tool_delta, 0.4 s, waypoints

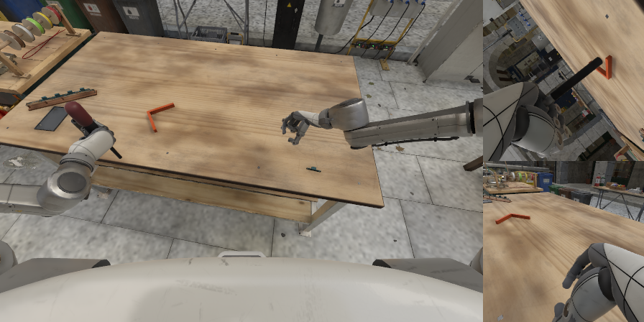R 170 577 463, -45 87 -21, -41 1 91, 12, tips 16 31 122, 18 72 123, 6 47 78, -11 43 69. L -458 441 389, -71 7 70, -70 -12 -70, 0, tips 23 -68 113, 22 -45 68, 6 -43 69, -11 -41 63. Base. Head 0 58. Camera 681, 0 85 53, 100 0 0

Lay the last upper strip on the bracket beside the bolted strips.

R430438500524518464505t500497501i500502501m500500502r500500502 L500500501500501500500t501497498i500500498m500493496r499497496 B500500500
